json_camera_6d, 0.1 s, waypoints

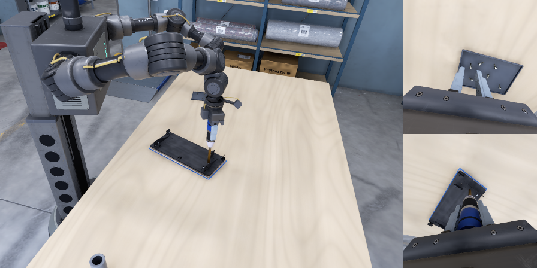R 39 -2 1100, -6 81 59, 26 58 -77, 35. L 66 -231 1659, -6 81 58, -100 -8 2, 25. Base. Camera 1575, 6 -81 -59
{"right": {"position": [0.039, -0.002, 1.100], "rotation": [0.965, -0.107, 0.241, 0.257, 0.582, -0.772], "gripper": 0.035}, "left": {"position": [0.066, -0.231, 1.659], "rotation": [-0.066, 0.580, -0.812, -0.996, -0.084, 0.020], "gripper": 0.025}, "base": [0.000, 0.000, 0.000]}

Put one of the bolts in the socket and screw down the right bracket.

{"right": {"position": [0.038, -0.001, 1.101], "rotation": [0.966, -0.104, 0.236, 0.251, 0.583, -0.772], "gripper": 0.025}, "left": {"position": [0.065, -0.230, 1.659], "rotation": [-0.065, 0.578, -0.813, -0.996, -0.081, 0.023], "gripper": 0.025}, "base": [0.000, 0.000, 0.001]}
